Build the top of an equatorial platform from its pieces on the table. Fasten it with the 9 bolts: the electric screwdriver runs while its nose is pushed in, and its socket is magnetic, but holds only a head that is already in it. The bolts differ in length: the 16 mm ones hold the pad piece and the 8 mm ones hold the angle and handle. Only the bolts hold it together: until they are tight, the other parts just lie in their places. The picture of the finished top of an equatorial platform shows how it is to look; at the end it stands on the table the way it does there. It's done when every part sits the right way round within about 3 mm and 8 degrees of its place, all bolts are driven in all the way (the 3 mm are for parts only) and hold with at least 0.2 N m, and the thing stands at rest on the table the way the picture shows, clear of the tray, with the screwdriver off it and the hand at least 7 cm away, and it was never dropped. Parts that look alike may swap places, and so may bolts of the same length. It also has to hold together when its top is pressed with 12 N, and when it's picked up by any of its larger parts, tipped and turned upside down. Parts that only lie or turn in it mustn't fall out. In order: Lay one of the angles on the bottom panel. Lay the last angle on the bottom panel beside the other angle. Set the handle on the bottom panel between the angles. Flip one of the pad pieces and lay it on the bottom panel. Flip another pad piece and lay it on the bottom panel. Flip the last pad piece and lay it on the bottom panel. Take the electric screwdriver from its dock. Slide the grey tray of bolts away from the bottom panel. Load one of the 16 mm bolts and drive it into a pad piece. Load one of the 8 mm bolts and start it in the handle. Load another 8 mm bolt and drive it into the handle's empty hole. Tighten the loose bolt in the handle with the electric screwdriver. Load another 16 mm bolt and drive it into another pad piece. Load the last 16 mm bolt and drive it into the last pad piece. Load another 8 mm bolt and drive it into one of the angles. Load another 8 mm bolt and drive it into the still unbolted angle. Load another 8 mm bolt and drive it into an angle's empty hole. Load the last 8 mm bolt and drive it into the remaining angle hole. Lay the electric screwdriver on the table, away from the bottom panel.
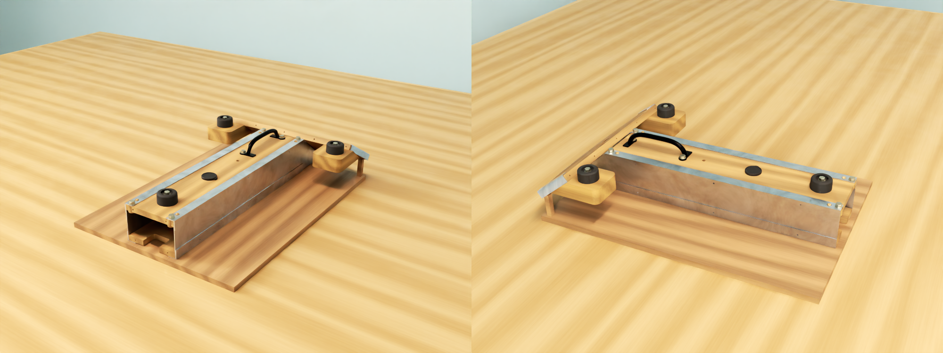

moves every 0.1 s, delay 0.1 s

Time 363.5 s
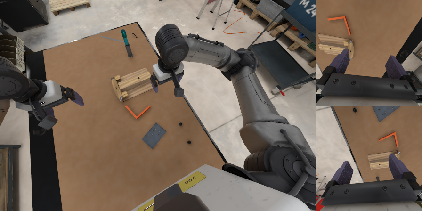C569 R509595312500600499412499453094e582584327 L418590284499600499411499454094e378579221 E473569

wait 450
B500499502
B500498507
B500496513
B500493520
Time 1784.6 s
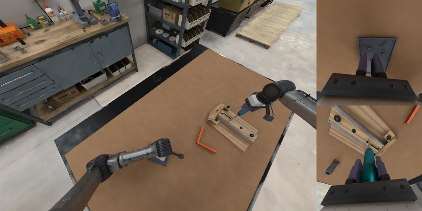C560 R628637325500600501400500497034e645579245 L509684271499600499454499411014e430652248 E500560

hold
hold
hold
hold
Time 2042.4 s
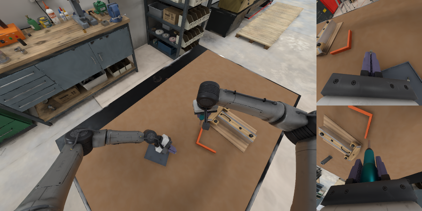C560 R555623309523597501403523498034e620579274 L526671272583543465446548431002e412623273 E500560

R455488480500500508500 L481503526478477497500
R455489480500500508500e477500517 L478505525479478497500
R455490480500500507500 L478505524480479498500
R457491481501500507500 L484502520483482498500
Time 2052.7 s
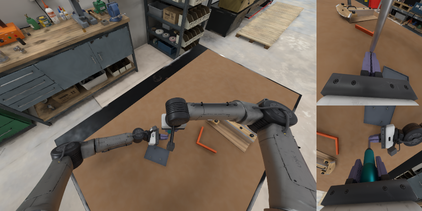C560 R515626292499600502400499497034e597588289 L515673292596527500501499400002e401632260 E500560

hold
hold
R500501500
hold
hold
R500500500
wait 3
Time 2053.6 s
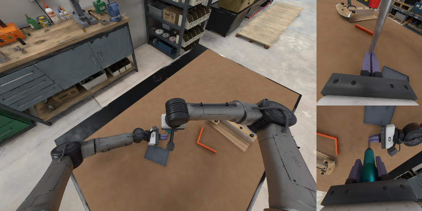C560 R515627292499600502400499497034e597589289 L515673292596527500501499400002e401632260 E500560

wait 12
R500501500
R500503500
R500505500
R501506500
R501506500
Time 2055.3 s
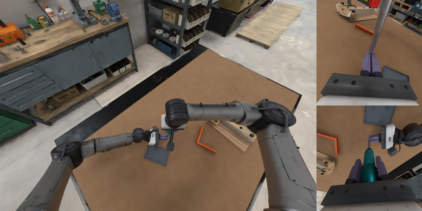C560 R515628292499600502400499497034e597589289 L515674292596527500501499400002e401632260 E500560

hold
hold
hold
hold
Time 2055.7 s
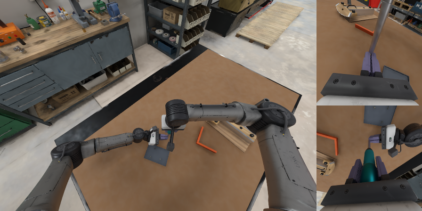C560 R515628292499600502400499497034e597590289 L515674292596527500500499400002e401632260 E500560

hold
R500501500 L500498500
R500498500
R499496500
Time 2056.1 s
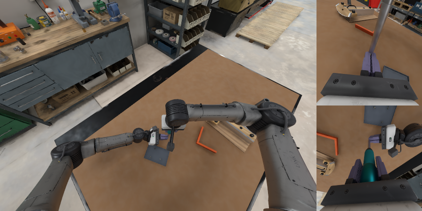C560 R515628292499600502400499497034e597590289 L515674292596527500500499400002e401632260 E500560

hold
hold
hold
hold
hold
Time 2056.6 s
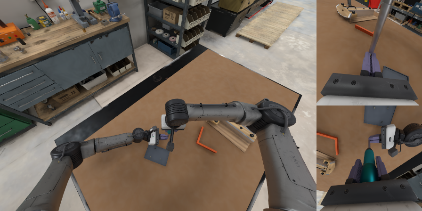C560 R515627292499600502400500497034e597589289 L515673292596527500500499400002e401632260 E500560

hold
hold
hold
hold
R500499500500500501500
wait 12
L500500500500500500514
L500500500500500500510
hold
hold
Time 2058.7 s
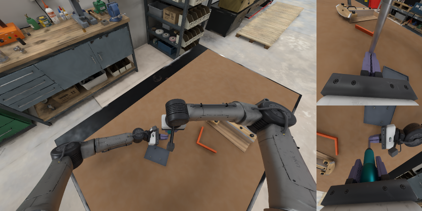C560 R515628292499600502400499497034e597590289 L515673292596527500501499400002e401632260 E500560

hold
hold
hold
hold
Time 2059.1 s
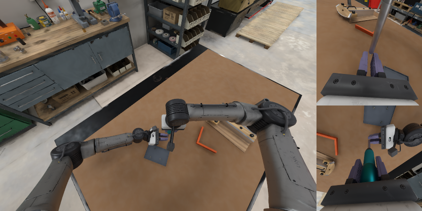C560 R515628292499600502400499497034e597590289 L515673292596527500500499400012e401632260 E500560

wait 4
R501498501
R501495501 L497501501
R500492501 L494502501
R499490501 L490503500
R499489501 L487503500
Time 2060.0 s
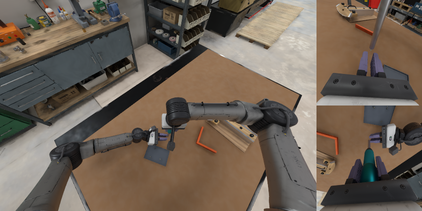C560 R515625292499600502400499497034e598589289 L513674292596527500500499400012e400632259 E500560

R500491500 L486503500
R500494499 L487503499
L490502500
L495501500
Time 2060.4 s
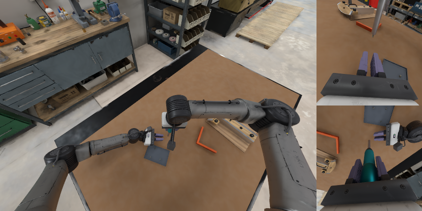C560 R515622292499600502400499497034e597587289 L507675292596527500501499400012e396632256 E500560

L498501501
hold
hold
hold
hold
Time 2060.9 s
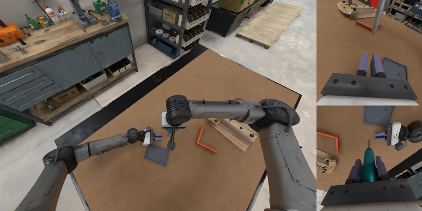C560 R515622292499600502400499497034e597587289 L506675292596527500500499400012e395633255 E500560

hold
hold
hold
hold
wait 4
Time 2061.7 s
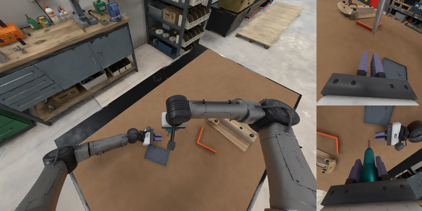C560 R515622292499600502400499497034e597587289 L506675292596527500500499400012e395633255 E500560

hold
hold
hold
hold
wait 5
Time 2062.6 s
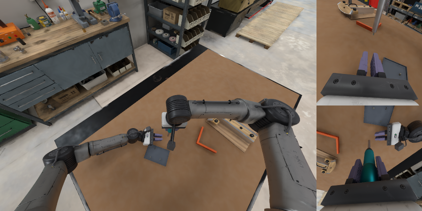C560 R515622292499600502400499497034e597587289 L506675292596527500501499400012e395633255 E500560

hold
hold
hold
hold
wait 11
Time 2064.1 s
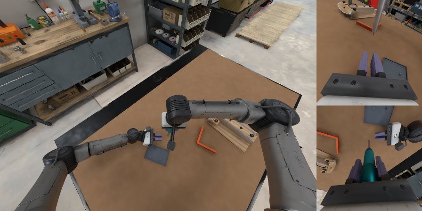C560 R515622292499600502400499497034e597587289 L506675292596527500501499400012e395633255 E500560

hold
hold
hold
hold
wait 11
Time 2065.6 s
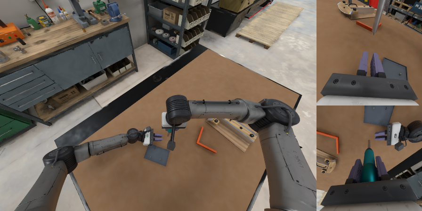C560 R515622292499600502400499497034e597587289 L506675292596527500501499400012e395633255 E500560

hold
hold
hold
hold
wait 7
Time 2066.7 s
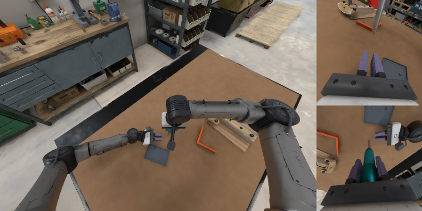C560 R515622292499600502400499497034e597587289 L506675292596527500501499400012e395633255 E500560

hold
hold
hold
hold
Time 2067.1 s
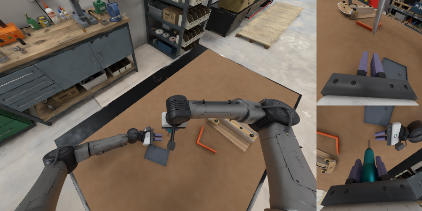C560 R515622292499600502400499497034e597587289 L506675292596527500501499400012e395633255 E500560

hold
hold
hold
hold
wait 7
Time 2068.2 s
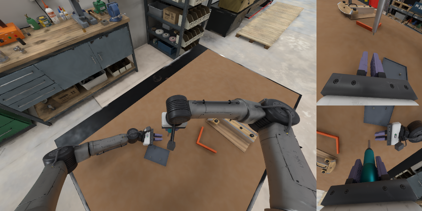C560 R515622292499600502400499497034e597587289 L506675292596527500501499400012e395633255 E500560

hold
hold
hold
hold
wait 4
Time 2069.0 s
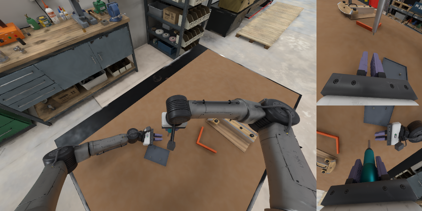C560 R515622292499600502400499497034e597587289 L506675292596527500501499400012e395633255 E500560

hold
hold
hold
hold
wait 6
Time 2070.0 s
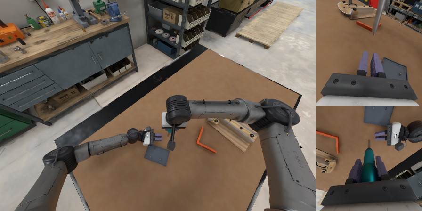C560 R515622292499600502400499497034e597587289 L506675292596527500501499400012e395633255 E500560

hold
hold
hold
hold
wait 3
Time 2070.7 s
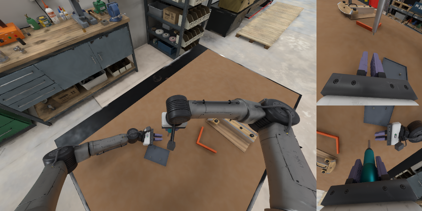C560 R515622292499600502400499497034e597587289 L506675292596527500501499400012e395633255 E500560

hold
hold
hold
hold
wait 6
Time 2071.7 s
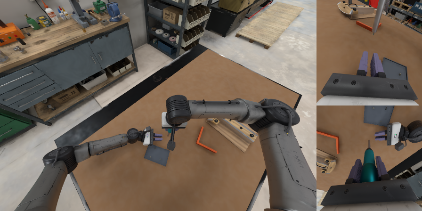C560 R515622292499600502400499497034e597587289 L506675292596527500501499400012e395633255 E500560

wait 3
R502499500 L501499501
R505499500 L501498502498498499500
R511499500 L503496503495496499505
R519499500 L507494506491493498500
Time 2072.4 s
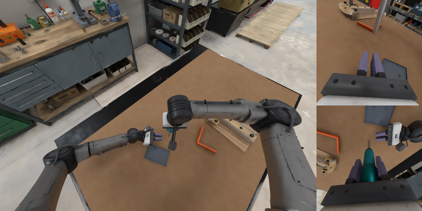C560 R517622292499600502400499497034e598587289 L506675292597526502503497400012e395633255 E500560

R528500499 L510491510487489497500
R538502499 L512489512482485497500
R543502499 L512489512478482496497
R545501499 L511489512476481496500
